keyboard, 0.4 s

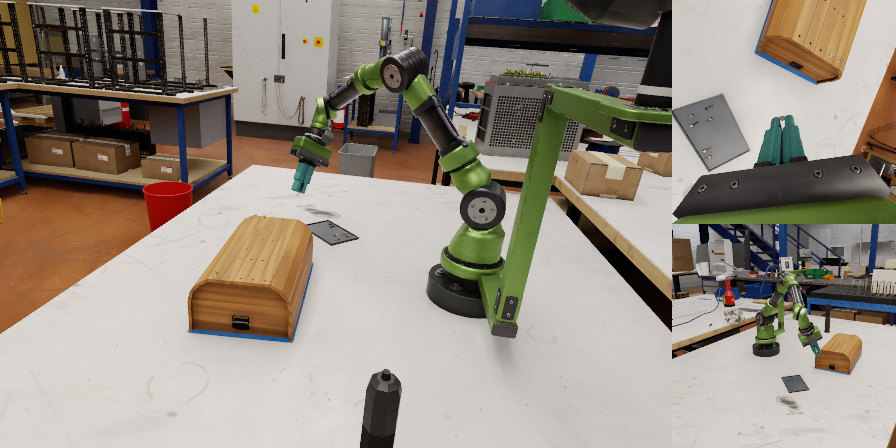R -73 344 1098, -27 89 -36, -81 -41 -41, 6. Camera 493, 2 37 93, 100 -7 0

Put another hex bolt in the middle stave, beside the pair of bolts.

> a31 r8 s71 k11 e17 l20 x6
